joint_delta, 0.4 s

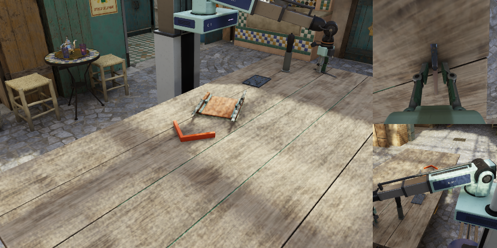R joints -22 77 135 135 0 -77 42, 710 263 15, 0 0 -100, 34 94 0, 30. Torso joints 680. Base. Camera 1290 -1474 610, -60 63 -50, 73 68 0

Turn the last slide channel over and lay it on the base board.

R500500500500500500500470
